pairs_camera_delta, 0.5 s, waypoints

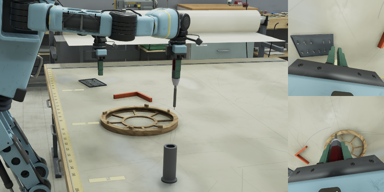R 129 -91 1868, -3 96 28, 17 28 -94, 32. L -221 -117 2362, 1 99 14, 29 13 -95, 9. Base. Camera 620, 2 -96 -28

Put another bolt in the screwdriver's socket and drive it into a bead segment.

R: position x=+0 y=+3 z=+1 rotation rx=-0.1 ry=+0.0 rz=-0.1 grip=-32 | L: position x=-23 y=+25 z=+44 rotation rx=+8.5 ry=-11.2 rz=+0.2 grip=+1
